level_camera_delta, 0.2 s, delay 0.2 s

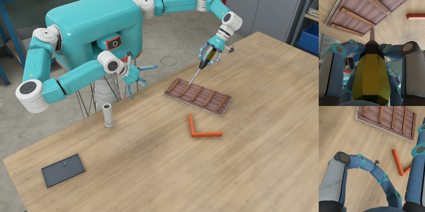R -67 727 939, 58 73 36, 53 -1 -85, 0, tips 0 -5 111, 87 0 116, 0 5 112, -86 0 116. L 219 725 1105, -53 79 -31, 75 26 -61, 26, tips 0 21 120, 21 0 121, 0 -19 120, -19 0 120. Base. Camera 903, 0 68 73, 100 0 0

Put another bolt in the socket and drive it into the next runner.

R518565521504502495500t500502498i503500497m500496497r500500500 L437497473504484523485t500475484i463505472m499533475r536505471
